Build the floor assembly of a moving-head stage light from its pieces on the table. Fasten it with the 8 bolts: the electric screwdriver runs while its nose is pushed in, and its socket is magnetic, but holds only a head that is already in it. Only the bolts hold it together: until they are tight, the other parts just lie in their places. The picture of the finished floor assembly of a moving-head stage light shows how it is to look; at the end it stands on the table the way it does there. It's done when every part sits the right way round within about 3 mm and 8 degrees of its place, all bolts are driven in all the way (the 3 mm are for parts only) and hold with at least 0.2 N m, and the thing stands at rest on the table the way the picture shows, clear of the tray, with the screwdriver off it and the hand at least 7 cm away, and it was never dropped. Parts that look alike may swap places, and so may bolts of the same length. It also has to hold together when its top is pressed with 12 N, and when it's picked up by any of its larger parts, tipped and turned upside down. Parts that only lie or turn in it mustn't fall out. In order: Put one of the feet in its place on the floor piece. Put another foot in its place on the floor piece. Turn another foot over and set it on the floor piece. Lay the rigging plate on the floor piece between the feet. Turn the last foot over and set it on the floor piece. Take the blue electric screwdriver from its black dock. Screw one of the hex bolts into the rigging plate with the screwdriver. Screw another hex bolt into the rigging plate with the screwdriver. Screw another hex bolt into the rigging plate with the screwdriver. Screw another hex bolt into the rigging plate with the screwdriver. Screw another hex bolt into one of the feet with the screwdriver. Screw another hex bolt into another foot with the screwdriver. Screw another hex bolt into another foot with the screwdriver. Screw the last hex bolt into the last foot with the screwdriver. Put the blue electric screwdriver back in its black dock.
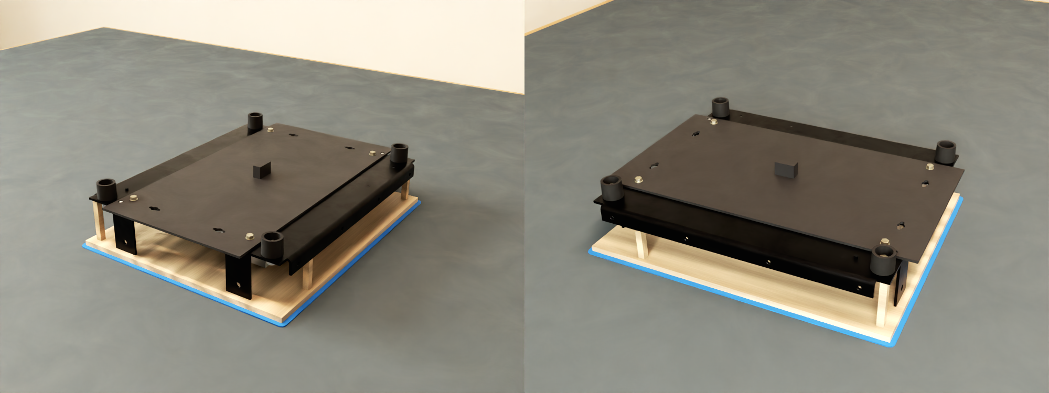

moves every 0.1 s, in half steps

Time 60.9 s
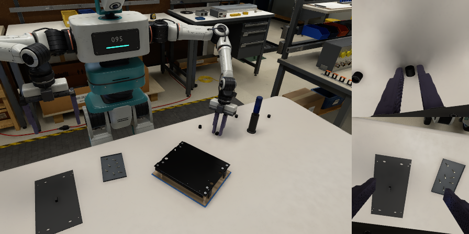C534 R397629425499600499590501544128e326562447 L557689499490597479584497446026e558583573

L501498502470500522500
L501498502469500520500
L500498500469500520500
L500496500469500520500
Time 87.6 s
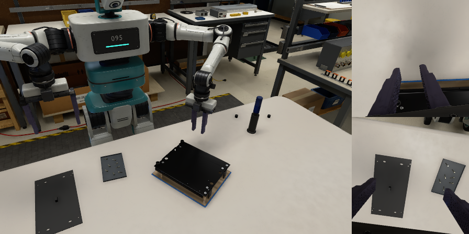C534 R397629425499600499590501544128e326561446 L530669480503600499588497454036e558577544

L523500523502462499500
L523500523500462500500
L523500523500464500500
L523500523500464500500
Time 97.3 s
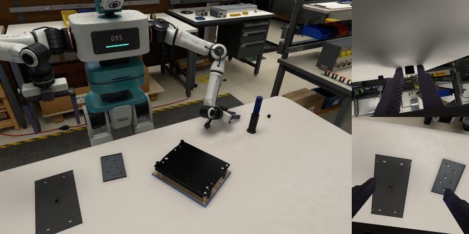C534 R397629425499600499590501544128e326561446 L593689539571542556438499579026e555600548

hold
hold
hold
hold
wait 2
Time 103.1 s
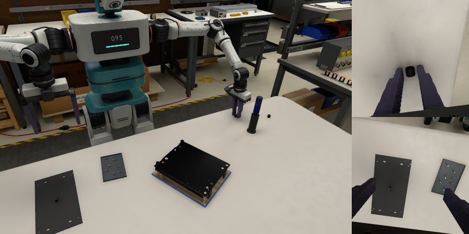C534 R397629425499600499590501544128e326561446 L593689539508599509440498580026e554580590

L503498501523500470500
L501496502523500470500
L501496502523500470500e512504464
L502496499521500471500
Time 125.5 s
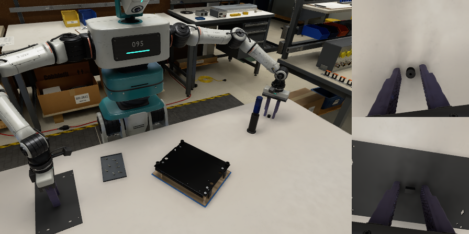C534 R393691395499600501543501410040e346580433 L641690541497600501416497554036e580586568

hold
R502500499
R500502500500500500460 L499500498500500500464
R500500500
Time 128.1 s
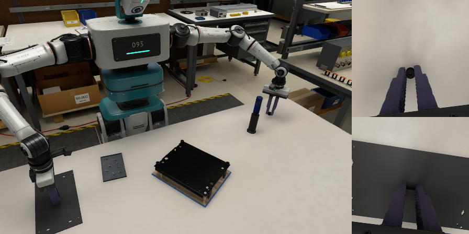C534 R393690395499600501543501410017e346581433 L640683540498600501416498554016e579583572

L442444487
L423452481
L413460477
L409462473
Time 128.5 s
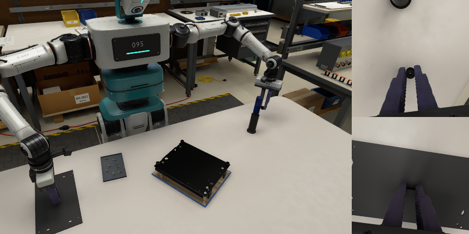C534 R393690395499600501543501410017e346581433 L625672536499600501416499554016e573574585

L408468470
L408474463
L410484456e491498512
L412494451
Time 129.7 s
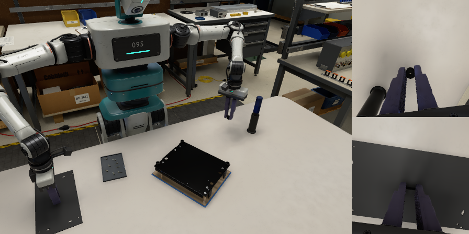C534 R393690395499600500543501410017e346581433 L570668500498600501416498554016e578581573

L441518421
L449524419e517544407
L457528424
L466524431
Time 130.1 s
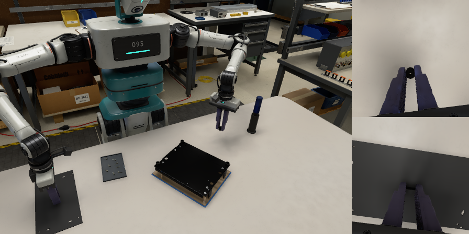C534 R393690395499600500543501410017e346580433 L559672483498600501416497554016e582591553

L470524441e490564442
L467528438e476592445
L462538431e466596436
L467544440
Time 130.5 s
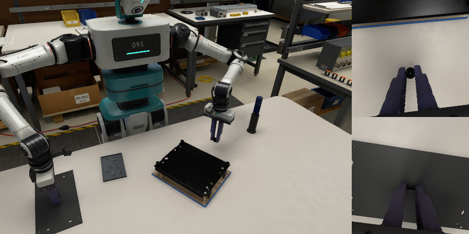C534 R393690395499600500543501410017e346581433 L551679468497600501416497554016e578608539

L479550461
L491544480
L498530494
L500516500
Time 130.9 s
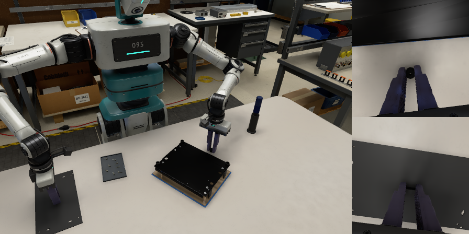C534 R393690395499600500543501410017e346581433 L548688463498600501416497554016e574614534

L501508502
L500504500
hold
L500502500
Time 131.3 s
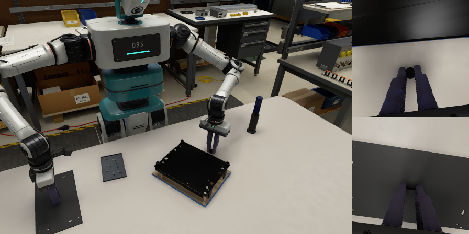C534 R393690395499600500543501410017e346581433 L548689463498600501416498554016e574614534

L500504500
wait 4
L500504500500500500515
L500504500500500500514
hold
hold
hold
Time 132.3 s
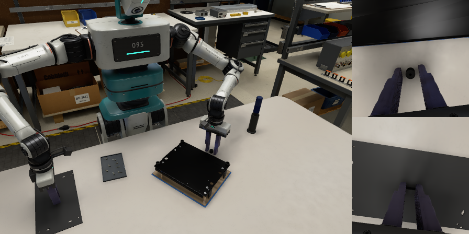C534 R393690395499600500543501410017e346581433 L548690463498600501416498554031e574615534

hold
L500498500
L500486500
L500466500500500500506
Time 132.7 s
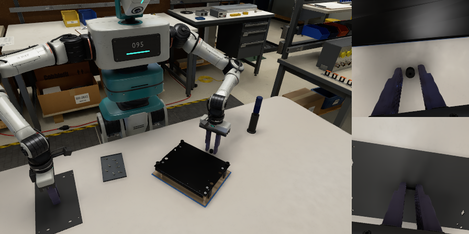C534 R393690395499600500543501410017e346581433 L548688463498600501416498554030e574614534

L500466500500508500500
L501476502500520500500
L503488501500530500500
L503494501500536500500
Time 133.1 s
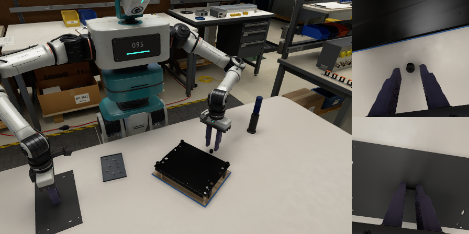C534 R393690395499600500543501410017e346581433 L548683463498600501426498567036e576612534

L501496502500538500500
L501496502500538500500
L501498504502538499500
L501500504502538499500
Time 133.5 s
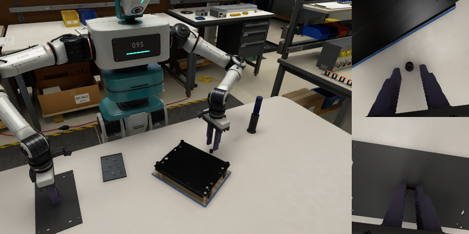C534 R393690395499600500543501410017e346581433 L548682463499600502449498586036e576610534

L503500501500536500500
L503500501500536500500
L501500502500538500500
L501500502501538502500
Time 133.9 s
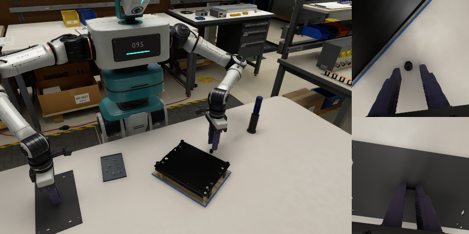C534 R393690395499600500543501410017e346581433 L548682464499600502476498597036e577609534

L503500501501538502500
L503500501500536500500
R500486500 L501498502500536500500
R500466500 L501498502500538500500
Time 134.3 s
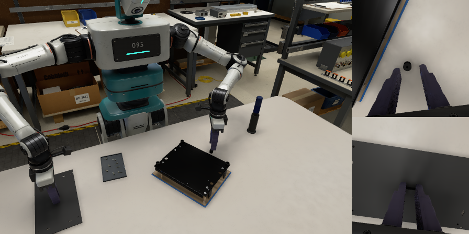C534 R393689395499600501543501410017e346581434 L547682464500600503504497600036e577608535

R518444504500498500500 L503500503500538500500
R541438513500496500500 L504500505498536501500
R567448520500492500500 L503500503498536501500
R584460525500490500500e533486469 L501500504500538500500
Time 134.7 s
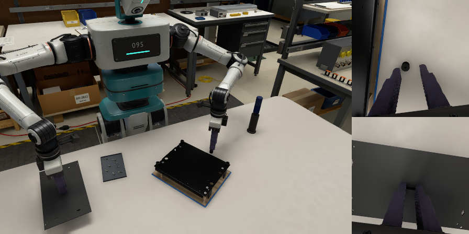C534 R403678398498600500547501412017e346579433 L548682465500600502532498595036e578607536

R591466527500490500500 L501500502500538500500
R594466525499490498500 L501500502500538500500
R595470527500490500500e560486459 L501500504500536500500
R597472526500490500500 L501498504500536500500
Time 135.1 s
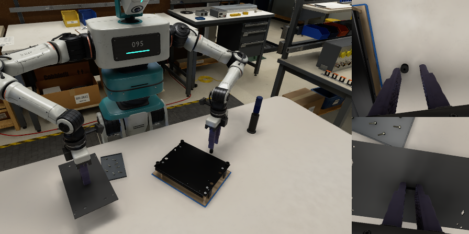C534 R424672403498600500553501415017e358576425 L547682466501600502558497581036e578605536

R596480529502490499500 L503500501497538499500
R598488528501488497500e579494465 L502500499495538498500
R599494526499488498500 L502500499492536496500
R597496526499490498500 L503498501490534497500
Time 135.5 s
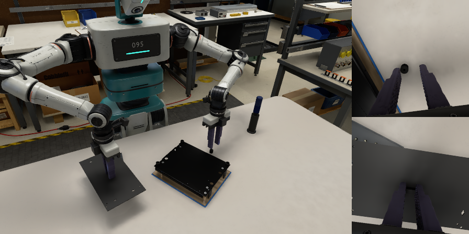C534 R445670409498600500560501420017e375575416 L548682466504600497579499562036e579604537

R595496527499490498500 L503498501489534498500
R595496527499490498500 L502500499490536495500
R597496526500490500500e595502491 L500500500490536495500
R597496526500488500500 L502500499490536495500e506486521
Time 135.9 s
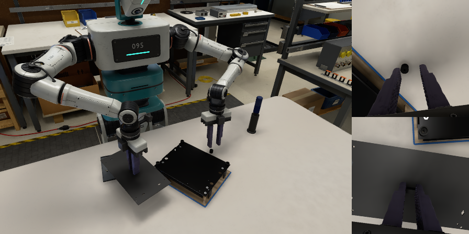C534 R466671415498600500566502425017e396576413 L548682467505599488593500538036e580603542

R598492528499488498500 L502498499490536497500
R596490531499490496500 L502496499489536498500
R595496531499490498500 L499502503490536495500
R601492527499488498500 L500498500490534495500
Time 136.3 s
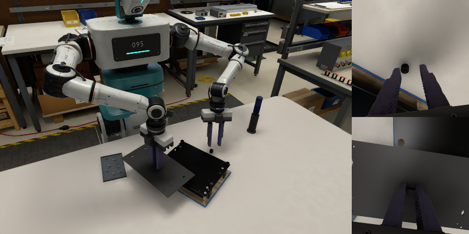C534 R488670422498600500572501431017e416577415 L548682467504598479599499511036e581600547

R601490527500488500500 L499498498487532498500
R601488527499490498500 L499498498481530501500
R599488528499490498500 L499498496476526504500
R595488527497490499500 L496496495471520508500
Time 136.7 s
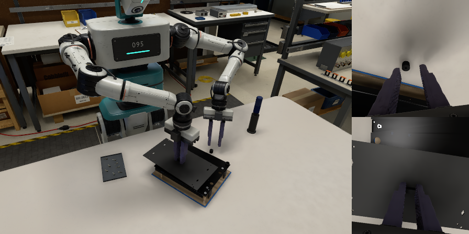C534 R510668428498600501578502437017e437580423 L548681467496593464599500489036e581596555

R581496524497492499500 L495496493470518511500
R560508519499494498500 L496494495468518512500
R532516507499496498500 L494494496468518512500
R513518500 L492492496468518512500
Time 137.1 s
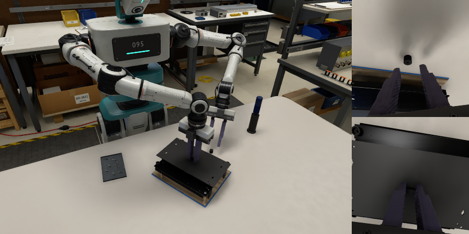C534 R521671431498600500580501440017e450584433 L547680466482582445597504475036e580591565

R501514497 L496492495472516510500
R497506499 L499494496479512506500
R498500501 L497496499482510504500
R498498501 L496498499483510506500
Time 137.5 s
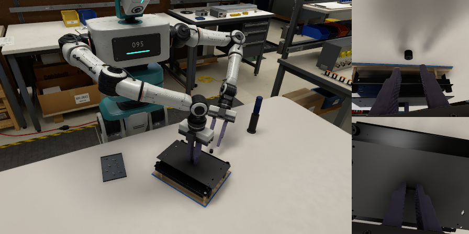C534 R521673431499600500580501440017e451586433 L546679466473571435594504466036e579589569

R500498500 L497498499483510506500
R500498500 L497496499484510504500
L496496499484510504500
R498496501 L496496499483510506500
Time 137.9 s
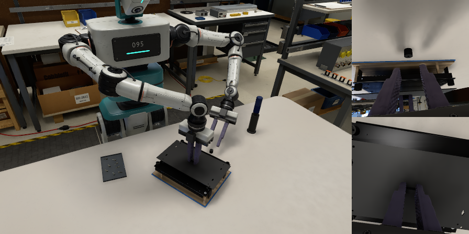C534 R521673431498600500580501440017e451586434 L546679466466562429591503459036e578591571

L495494498477514508500e487534516
L494492496471516508500
L497498499473514508500
L500502500479510506500
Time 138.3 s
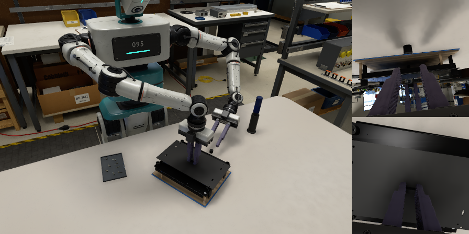C534 R521673431498600500580501440017e451586433 L546679465454545423586500449036e575600573

L498510501488506502500
L496516501
L498514501
L500510500
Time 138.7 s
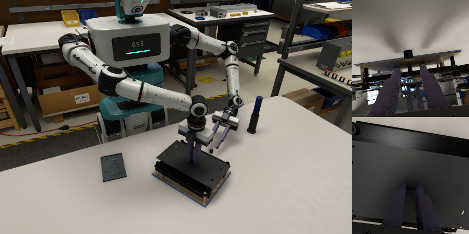C534 R521673431498600500580501440017e451586433 L546682466453542423585499448036e574604573

L500506500
hold
L498500501
hold
hold
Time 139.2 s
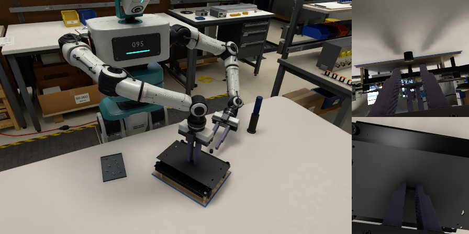C534 R521673431498600500580501440017e451586433 L545682466453543423585499448036e573605573

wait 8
L500502500
R501500502 L501508502
R499504503500502500500 L501516502
R499506503 L503520501
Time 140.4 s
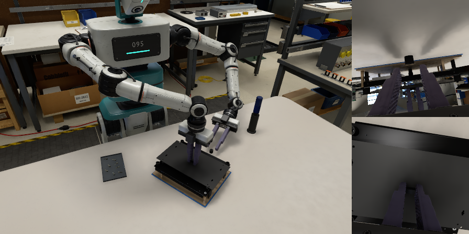C534 R521675432498600500580501439017e451586434 L546685466453543423585499448036e573606572

R500506500 L502518499
R500506500 L500516500
R501506502 L500514500
R501502502 L500510500
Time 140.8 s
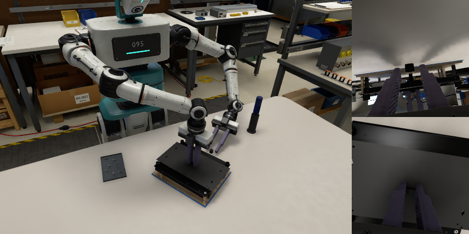C534 R521677432498600500580501440017e451588434 L546688465453543423585499447036e572609571

R499500503 L500506500
R498500501 L500506500
R500500500
R500500500 L500504500
